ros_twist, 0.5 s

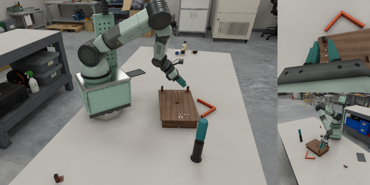R 128 471 126, 35 60 -72, 86 -51 0, 25. Camera 920 -245 697, -76 39 -52, 46 89 -2

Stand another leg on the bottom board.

twist: {linear: {x: -0.004, y: -0.007, z: 0.013}, angular: {x: 0.00, y: 0.00, z: 0.00}}
gripper: {position: 0.025}
